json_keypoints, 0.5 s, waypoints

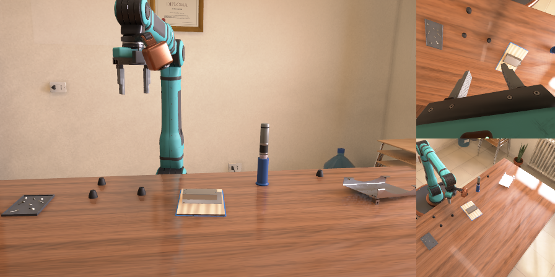R 468 -364 346, -1 0 -100, 0 100 0, 67. Base. Camera 1427 -802 418, -78 58 -21, 59 80 2
{"arm": {"points": [469.5, -364.0, 466.1, 468.4, -407.3, 345.9, 468.0, -319.9, 346.2]}, "base": [0.0, 0.0, 0.000]}

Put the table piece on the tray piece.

{"arm": {"points": [589.5, -208.9, 405.2, 591.9, -227.7, 285.2, 579.5, -192.8, 285.2]}, "base": [0.0, 0.2, 0.000]}
